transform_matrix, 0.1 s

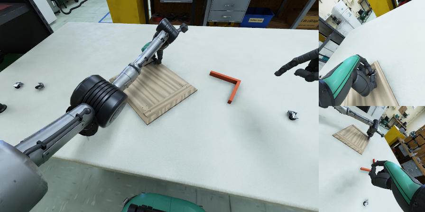R 469 -269 195, 0 -1 -100, 71 70 0, 0, tips 32 78 94, 28 110 122, 5 41 64, -10 38 58, -22 37 55. L 742 169 23, 3 4 -100, -65 -76 -5, 2, tips 18 -35 106, 18 -58 107, 7 -45 63, -10 -43 56, -22 -42 51. Base. Head 11 40. Camera 182 17 431, 58 15 -80, 19 -98 -5
right matrix: -0.702 0.713 0.002 0.469 0.713 0.702 -0.007 -0.269 -0.007 -0.004 -1.000 0.195; gripper: 0.000; thumb: 0.032 0.078 0.094; index: 0.028 0.110 0.122; middle: 0.005 0.041 0.064; ring: -0.010 0.038 0.058; little: -0.022 0.037 0.055
left matrix: 0.760 -0.649 0.030 0.742 -0.650 -0.759 0.037 0.169 -0.001 -0.048 -0.999 0.023; gripper: 0.002; thumb: 0.018 -0.035 0.106; index: 0.018 -0.058 0.107; middle: 0.007 -0.045 0.063; ring: -0.010 -0.043 0.056; little: -0.022 -0.042 0.051
base: 0.000 0.000 0.000
head: 0.201 0.698

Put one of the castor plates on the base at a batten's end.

right matrix: -0.702 0.713 0.001 0.469 0.713 0.702 -0.007 -0.269 -0.006 -0.004 -1.000 0.195; thumb: 0.033 0.078 0.094; middle: 0.005 0.040 0.065
left matrix: 0.760 -0.650 0.030 0.743 -0.650 -0.759 0.037 0.170 -0.001 -0.047 -0.999 0.021; gripper: 0.000; thumb: 0.019 -0.041 0.104; index: 0.020 -0.052 0.103; little: -0.021 -0.042 0.051
head: 0.200 0.699
